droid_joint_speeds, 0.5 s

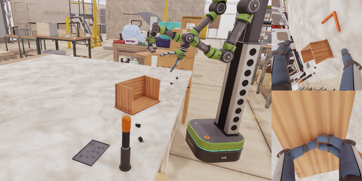R joints -5 36 75 -27 -96 -124, 685 -198 248, -9 15 -99, -52 84 17, 0, tips 0 -7 127, 12 9 131, -12 9 131. L joints 0 11 107 0 -104 0, 651 221 247, 80 0 -59, -59 0 -80, 126, tips 0 75 145, 12 -74 147, -12 -74 147. Torso joints 688. Base. Camera 1080 1645 565, -13 -93 -35, -99 12 4

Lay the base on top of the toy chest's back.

[0.00, 0.01, 0.01, -0.01, -0.03, 0.03, 1.00, 0.000, 0.001, -0.002, 0.000, 0.000, 0.000, 0.000, 0.000, 0.000, 0.00, 0.00, 0.00, 0.00, 0.00, 0.00, 0.00, 0.000, 0.000, 0.000, 0.000, 0.000, 0.000, 0.000, 0.000, 0.000, 0.000, 0.000, 0.000, 0.000]
